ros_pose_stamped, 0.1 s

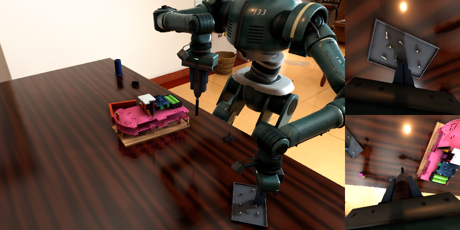R 435 78 242, 0 0 -100, 34 -94 0, 31. L 485 410 15, 0 0 -100, -68 -73 0, 2. Base. Camera 1031 685 634, -53 -67 -51, -78 62 0
right_pose: {position: {x: 0.4354, y: 0.0778, z: 0.2421}, orientation: {x: -0.985, y: -0.174, z: -0.002, w: 0.001}}
right_gripper: {position: 0.0314}
left_pose: {position: {x: 0.4854, y: 0.4096, z: 0.0151}, orientation: {x: 0.931, y: -0.364, z: -0.001, w: 0.001}}
left_gripper: {position: 0.0016}
base: {forward: 0.0000, left: 0.0000, turn_left: 0.000}

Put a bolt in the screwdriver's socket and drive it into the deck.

right_pose: {position: {x: 0.4352, y: 0.0778, z: 0.2430}, orientation: {x: -0.985, y: -0.174, z: -0.003, w: 0.001}}
right_gripper: {position: 0.0002}
left_pose: {position: {x: 0.4854, y: 0.4095, z: 0.0148}, orientation: {x: 0.931, y: -0.364, z: -0.001, w: 0.001}}
left_gripper: {position: 0.0005}
base: {forward: -0.0001, left: -0.0002, turn_left: 0.000}
